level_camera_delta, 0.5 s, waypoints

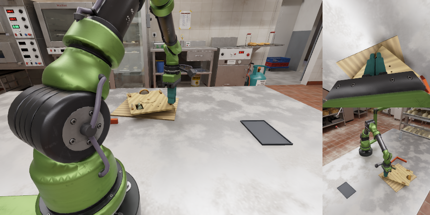R 44 256 619, 0 100 0, -41 0 -91, 6. Camera 314, -1 43 90, 100 1 0

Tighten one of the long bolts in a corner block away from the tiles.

R496500498500588499499
